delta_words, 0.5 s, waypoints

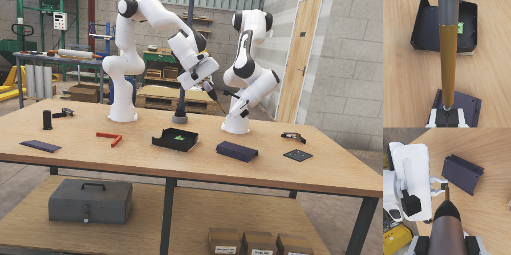R 94 206 1357, 64 75 -16, -73 66 18, 37. L 218 334 1325, -62 77 16, 25 0 97, 2. Camera 527, 3 30 95, 99 -10 0

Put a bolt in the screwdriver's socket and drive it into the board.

R right 3 down 1 near 1 tipaway 0 close 10 L down 1 tipaway 0 close 2
